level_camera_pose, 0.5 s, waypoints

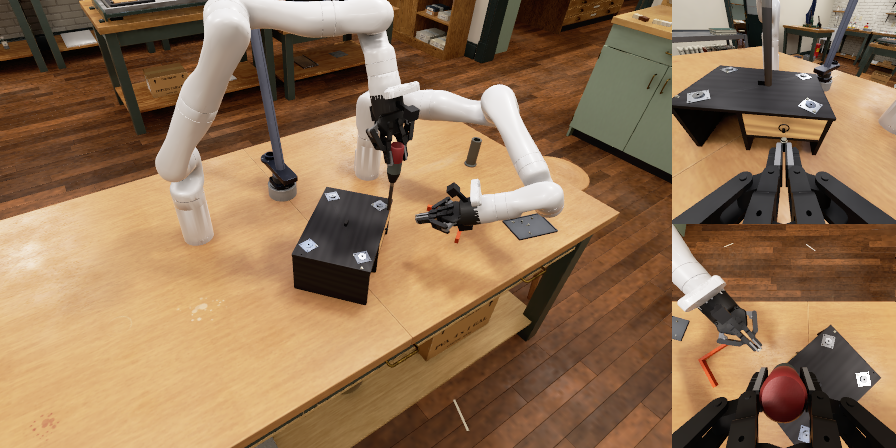R 158 559 896, 23 92 -33, -84 1 -55, 36. L 264 765 895, -87 42 25, 24 -7 97, 3. Camera 932, 1 66 75, 100 -2 0
R540640474523592467416501445036 L566691474413542525524493597003

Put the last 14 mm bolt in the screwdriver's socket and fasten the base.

R540640474523592467416501445026 L546691472405513527528500596003
